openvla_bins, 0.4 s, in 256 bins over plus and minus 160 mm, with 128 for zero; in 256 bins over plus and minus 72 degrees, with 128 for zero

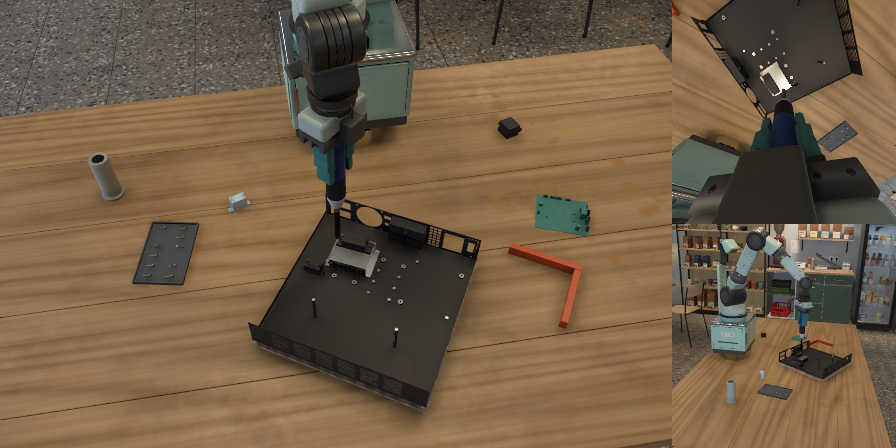R -2 -88 895, 2 64 77, -65 59 -47, 32. Camera 892, -2 -64 -76

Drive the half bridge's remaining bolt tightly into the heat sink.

120 133 133 130 162 170 0
